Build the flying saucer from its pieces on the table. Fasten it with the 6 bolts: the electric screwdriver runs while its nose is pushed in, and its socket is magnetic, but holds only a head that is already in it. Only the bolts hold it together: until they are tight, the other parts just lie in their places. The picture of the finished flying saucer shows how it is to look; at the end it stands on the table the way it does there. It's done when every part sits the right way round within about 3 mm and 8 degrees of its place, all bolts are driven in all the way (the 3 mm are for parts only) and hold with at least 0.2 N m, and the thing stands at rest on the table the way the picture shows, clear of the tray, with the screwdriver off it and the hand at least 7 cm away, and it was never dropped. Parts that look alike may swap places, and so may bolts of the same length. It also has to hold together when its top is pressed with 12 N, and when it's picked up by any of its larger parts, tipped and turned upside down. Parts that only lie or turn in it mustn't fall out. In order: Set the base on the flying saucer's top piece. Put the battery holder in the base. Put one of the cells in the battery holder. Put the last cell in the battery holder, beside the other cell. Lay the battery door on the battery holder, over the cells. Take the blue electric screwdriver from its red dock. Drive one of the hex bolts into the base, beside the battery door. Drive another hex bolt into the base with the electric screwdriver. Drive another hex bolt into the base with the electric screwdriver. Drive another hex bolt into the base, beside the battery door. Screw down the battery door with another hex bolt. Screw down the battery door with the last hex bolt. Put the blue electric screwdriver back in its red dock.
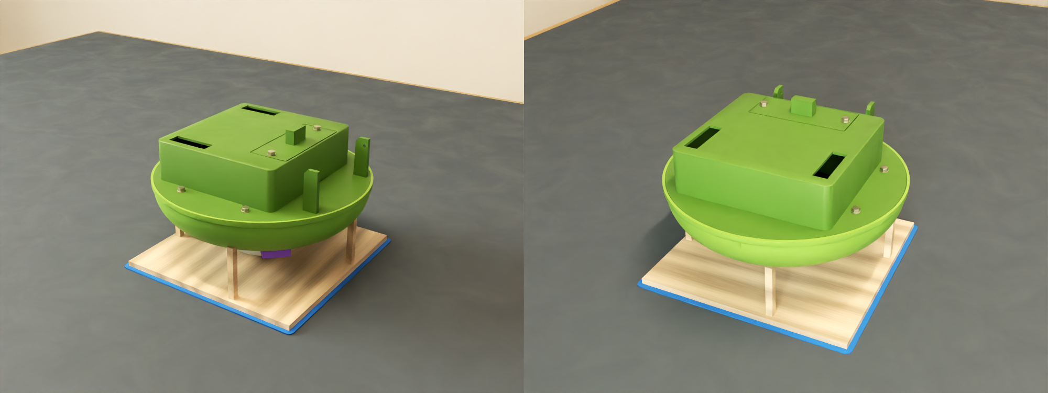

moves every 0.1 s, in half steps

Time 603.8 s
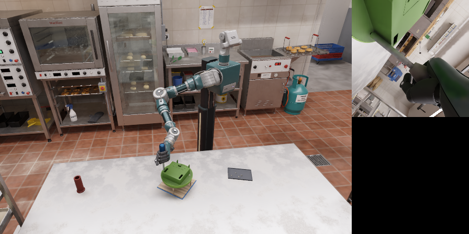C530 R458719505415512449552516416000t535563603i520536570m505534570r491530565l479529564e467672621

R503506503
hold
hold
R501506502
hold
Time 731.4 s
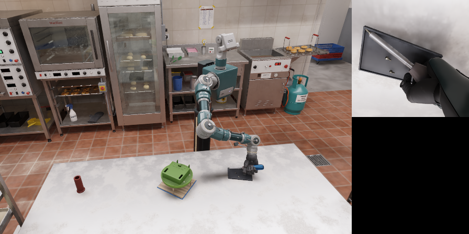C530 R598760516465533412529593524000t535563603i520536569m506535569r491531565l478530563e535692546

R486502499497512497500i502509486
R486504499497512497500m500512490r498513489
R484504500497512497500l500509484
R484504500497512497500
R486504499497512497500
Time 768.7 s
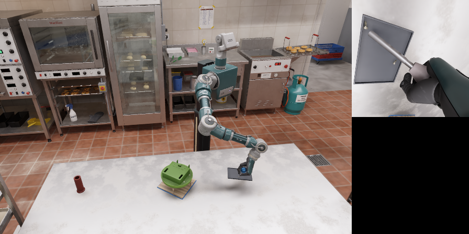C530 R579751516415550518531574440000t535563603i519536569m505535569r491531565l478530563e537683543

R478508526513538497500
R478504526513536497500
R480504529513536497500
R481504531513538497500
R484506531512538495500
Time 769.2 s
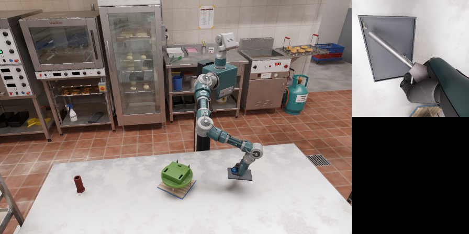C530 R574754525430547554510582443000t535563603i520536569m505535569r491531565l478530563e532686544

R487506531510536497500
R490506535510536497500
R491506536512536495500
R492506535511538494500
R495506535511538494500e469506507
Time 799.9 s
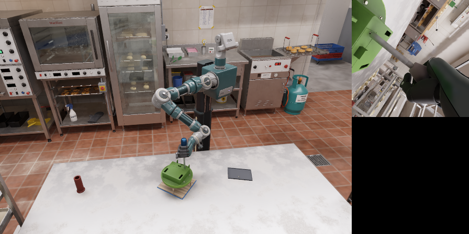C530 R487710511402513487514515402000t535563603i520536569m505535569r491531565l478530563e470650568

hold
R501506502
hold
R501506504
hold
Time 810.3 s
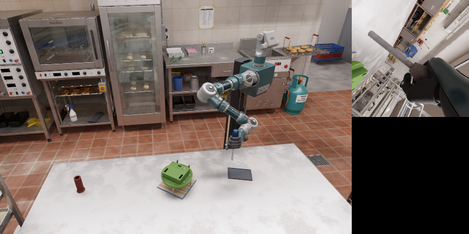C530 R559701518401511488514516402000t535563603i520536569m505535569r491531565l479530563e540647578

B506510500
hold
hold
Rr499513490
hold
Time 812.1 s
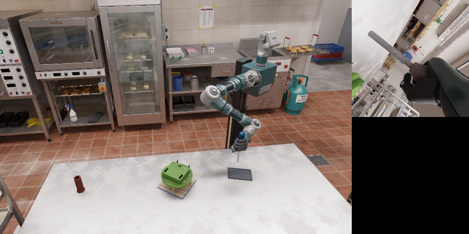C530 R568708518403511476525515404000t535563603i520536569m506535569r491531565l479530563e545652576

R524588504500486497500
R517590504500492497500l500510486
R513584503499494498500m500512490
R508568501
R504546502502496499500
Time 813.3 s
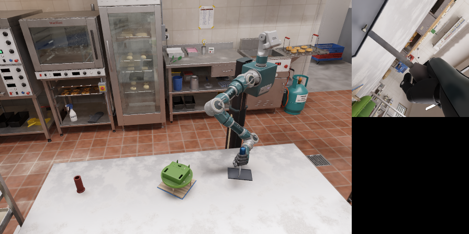C530 R573734517406511468534515407000t535563603i520536569m505535569r491531565l478530563e551668572

hold
hold
Rm500512490l500509485
hold
hold
hold
hold
hold
hold
hold
hold
hold
Rr499513489
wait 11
Rr498513489
hold
hold
Ri501510486
hold
R500502503
R499506506
R499510506499502498500
R498508504
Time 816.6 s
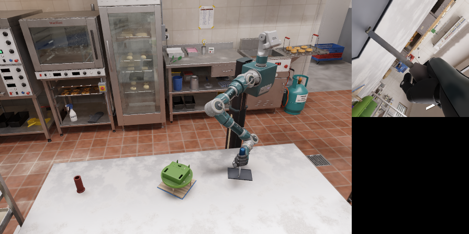C530 R573736518406511469533515407000t535563603i520536569m505535569r491531565l478530563e551669572

R506506501499498498500
R515502496500492500500
R525500492502490499500
R531500487502488499500
R535500486499486498500
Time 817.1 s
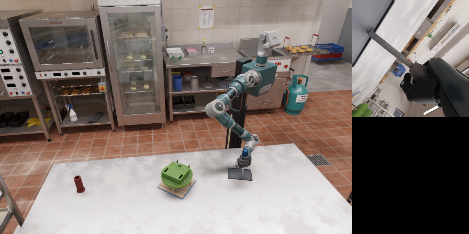C530 R578736515408512462540515410000t535563603i520536569m505535569r491531565l478530563e552671571

R535500486499486498500
R534500485500486500500
R533500486500486500500
R533500486500488500500
R531498487498492501500
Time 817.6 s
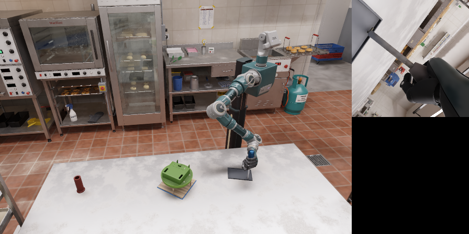C530 R587736510413512451550515415000t535563603i520536569m505535569r491531565l478530563e554673570

R522498492498500501500
R510500500500508500500
R503500503500514500500
R499500506500516500500
R499498506498514501500
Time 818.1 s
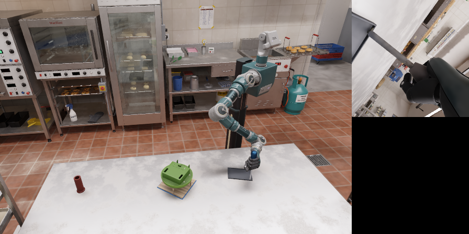C530 R588736510410512459542515411000t535563603i520536569m505535569r491531565l478530563e557677569

R498494504
R498490504i502510486
R497484505l501509484
R497484505502506496500
R491488505505514491500
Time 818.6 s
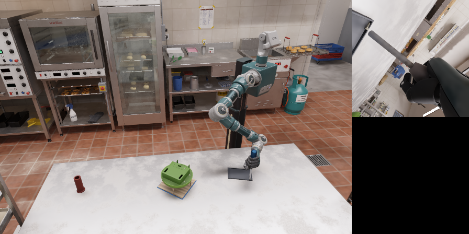C530 R588734511408513463538515409000t535563603i520536569m506535569r491531565l479530563e557676569

R484496503509522485500e501486494
R478502502512526483500
R476506502512530480500
R477508503513530479500l500510485
R478508505515530477500i501510486
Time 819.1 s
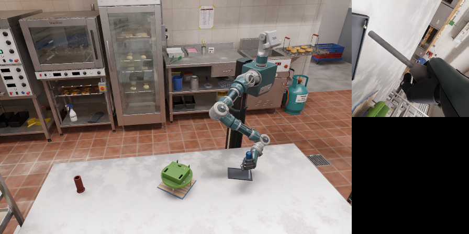C530 R582737512405529486520520404000t535563603i520536569m506535569r491531565l479530563e557674568

R479510507515530477500
R478512508513532479500
R478514511515532480500
R479512512513530479500
R483512514513530479500
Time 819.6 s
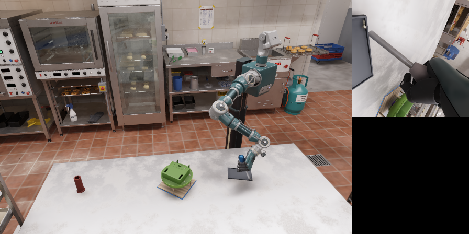C530 R576742515414547520496533406000t535563603i520536569m506535569r491531565l479530563e556672568

R484512516513530479500
R487512516513530479500r499513490
R486512517512532480500
R487512519512532480500
R488512517513530479500i500510486
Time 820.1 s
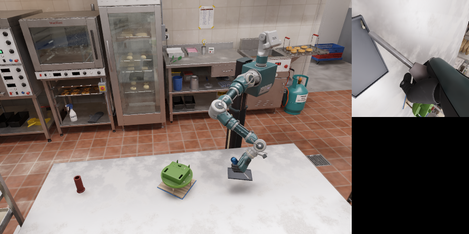C530 R573746520433556548478547414000t535563603i520536569m506535569r491531565l479530563e555671569

R490512519513530479500
R491512520513530479500
R492512522512530480500
R494512521512532480500
R495514522513532481500
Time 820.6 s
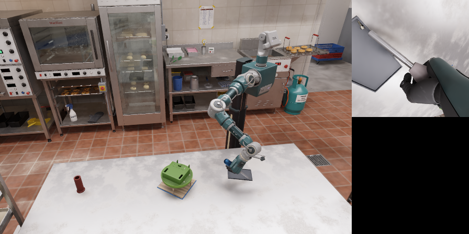C530 R572750526460558571466562429000t535563603i520536569m506535569r491531565l479530563e554670569

R498512523513530479500
R502512524513530479500r498513489l500510486
R503510523512530480500
R503512523513530481500
R503510523513530481500i501510486
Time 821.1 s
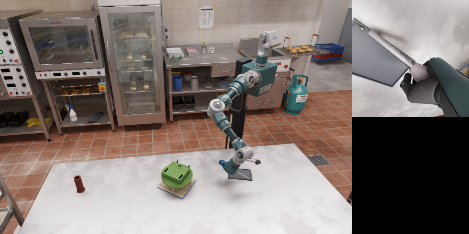C530 R573754532491552585461577449000t535563603i519536569m505535569r491531565l479530563e554671570

R506508523512532480500
R508506525512532480500
R508506525512530480500
R511506522513530481500
R512506521513530481500
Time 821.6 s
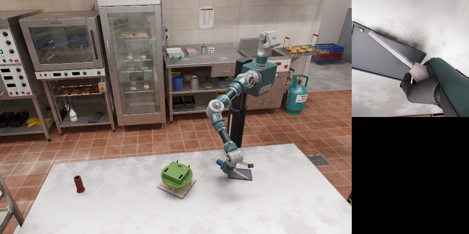C530 R576756537521541589464588468000t535563603i520536569m505535569r491531565l479530563e552672572

R512504518510526484500e501506502
R510502515507522486500
R506498511504514492500
hold
hold
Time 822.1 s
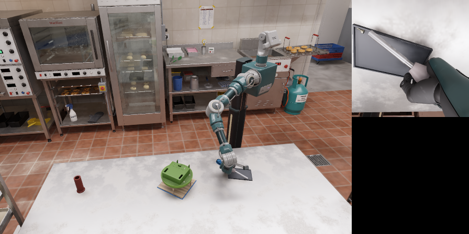C530 R579757540539532586470593479000t535563603i520536569m505535569r491531565l479530563e552673573

hold
Rl499509485
hold
Ri502509486
hold
hold
hold
hold
Rl500510485
hold
Ri501509486l501510485
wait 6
Rl500509485
hold
Ri500510486
hold
hold
hold
hold
hold
R501498502497500503500
hold
hold
Ri501509486
hold
hold
hold
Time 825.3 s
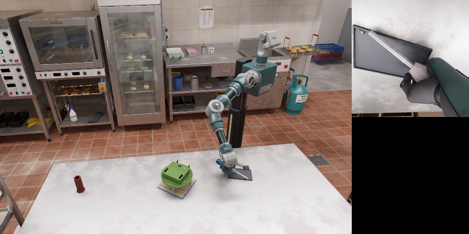C530 R579757540539533586469593479000t535563603i520536569m505535569r491531565l478530563e552673573

R502498506498498501500
R505500509498494501500
R506506511498494501500
R506510508498496501500
R505510503
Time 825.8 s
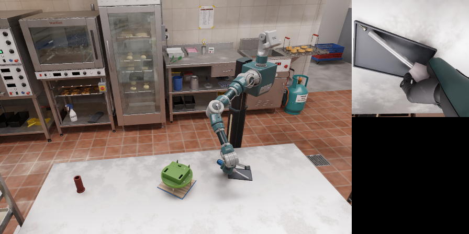C530 R580759541535533588469592477000t535563603i520536569m505535569r491531565l478530563e552673573

R506506498
R506504498l500509485
R510502500
R512502498
R512502498
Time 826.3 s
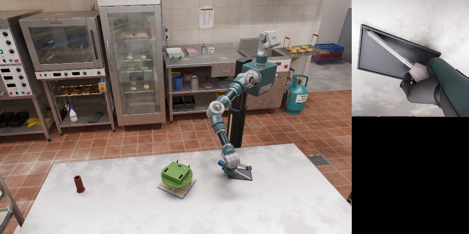C530 R582760540535534587471593476000t535563603i520536569m505535569r491531565l478530563e553675572

R509502498r499513489
R510502500
R513502500
R513502503503506503500i502510487
R515502506503510503500
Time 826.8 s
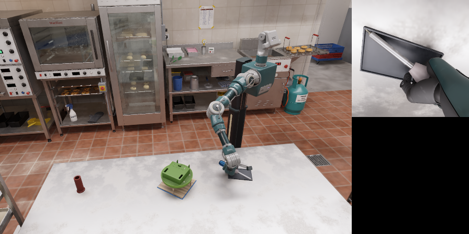C530 R584760541538534586470593476000t535563603i520536569m505535569r491531565l478530563e553675572

R514500507503510503500
R516500507504510505500
R516500507504510505500
R516500507504512505500
R515502509503512503500i501510487
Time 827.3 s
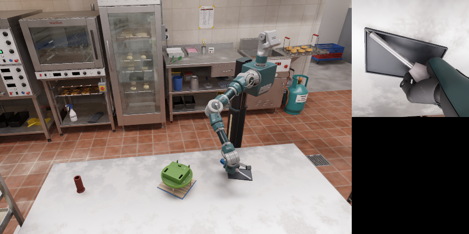C530 R587760542547535582467592480000t535563603i520536569m505535569r491531565l478530563e551673574

R512502505504508502500
hold
R507500499
hold
hold
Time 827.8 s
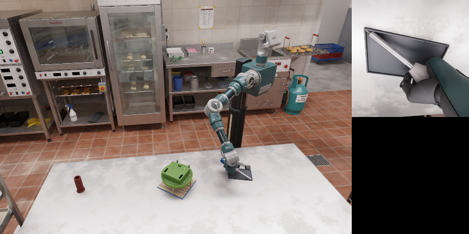C530 R588760543549534580467592480000t535563603i520536569m505535569r491531565l478530563e550672574

hold
R504498502
R501494504
R498490507
R495488507503498503500
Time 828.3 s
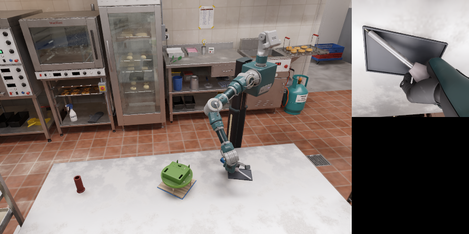C530 R587759543549534580467593481000t535563603i520536570m505535569r491531565l478530563e550671574

R494484508
R490480510
R489478512
R488476510r498513490
R491480508
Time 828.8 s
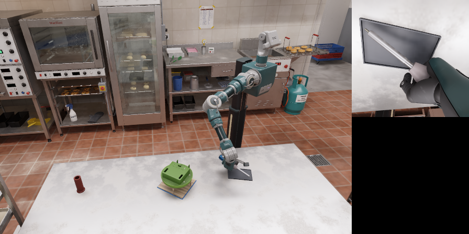C530 R584754545548533581466592482000t535563603i520536570m505535569r491531565l478530563e548666575

R495486504i500509486
hold
Rr498513489
hold
hold
Rl501510485
hold
hold
hold
Rr499513489
hold
hold
hold
Rl500509485
Ri501509485
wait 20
R496486501498498504500
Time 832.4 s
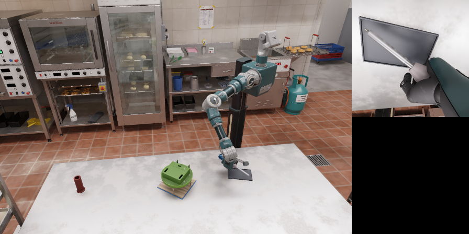C530 R584754545548533581466593482000t535563603i520536569m505535569r491531565l478530563e547664575

R486464499499494508500
R471438496499490514500
R455418496498486520500
R438412494499484524500
R427416493500482526500
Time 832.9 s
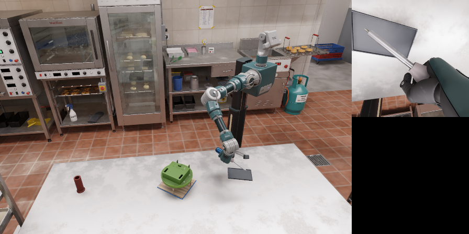C530 R574738544535539585456587478000t535563603i520536569m505535569r491531565l478530563e545652575

R418424492502480527500r498513490
R413430492500478528500
R410436491499478527500
R407438491499480527500
R406444492500480528500r498513489
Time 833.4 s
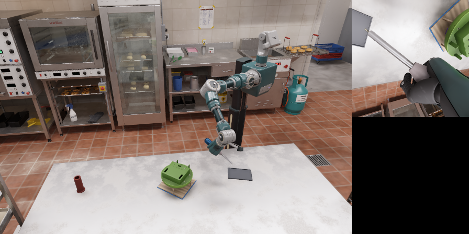C530 R550721541510544589441575469000t535563603i520536569m505535569r491531565l478530563e544640577

R404450491500478531500
R403456492499478530500
R401456491499478530500
R401460491499476530500
R401464491500476531500
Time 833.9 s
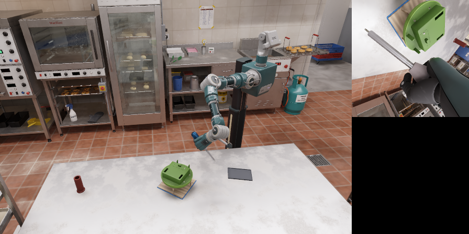C530 R524710538481543589431558457000t535563603i520536569m505535569r491531565l478530563e545632578

R406468492500476531500
R407470494499476530500
R410474494499476530500r499513489
R410476494498476533500
R414482496498476533500
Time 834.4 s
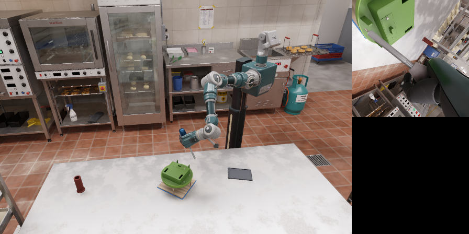C530 R498702535453533582428539443000t535563603i520536569m505535569r491531565l478530563e546629578

R417486496498474533500
R427492496498474533500
R438496497498474533500
R455506498499476527500
R472518500498480523500
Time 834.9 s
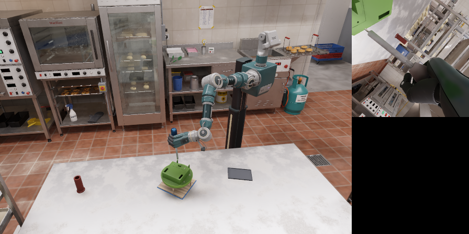C530 R479700533430516570433520428000t535563603i520536569m505535569r491531565l478530563e547630577

R486526501497488515500
R494528502498494507500
R500520503
hold
hold
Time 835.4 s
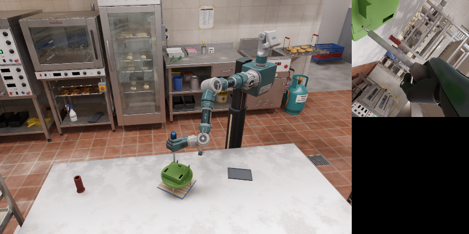C530 R477706532425511566436514425000t535563603i520536569m505535569r491531565l478530563e546636576

hold
hold
hold
R501498504500500497500l500509485
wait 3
R501496502
hold
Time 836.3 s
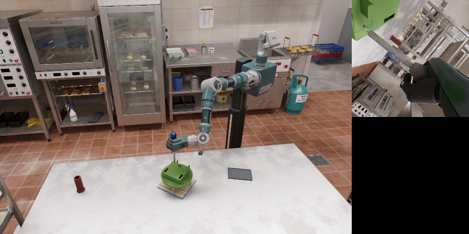C530 R477706532425511566436516425000t535563603i520536569m505535569r491531565l478530563e546635576

Rr498513490
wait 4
Rm499512491
hold
hold
Rr499513489
hold
hold
Rm500512491
hold
hold
Rm500512490
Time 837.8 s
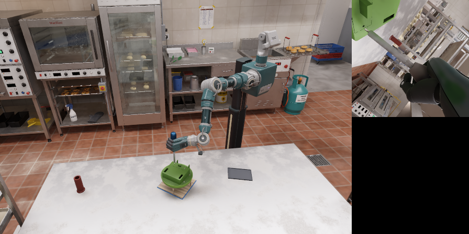C530 R477706532425511566436516425000t535563603i520536569m505535569r491531565l478530563e546635576

hold
hold
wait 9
R503498503
R501500502
hold
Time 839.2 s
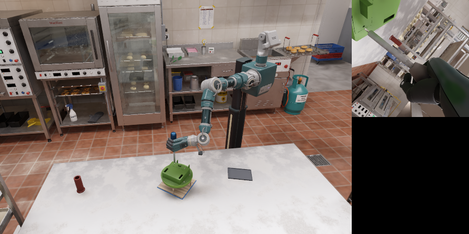C530 R477706532425511566436516425000t535563603i520536569m506535569r491531565l478530563e546636576

R498502501l501509484
hold
R500502503
Ri500509485
R503500503
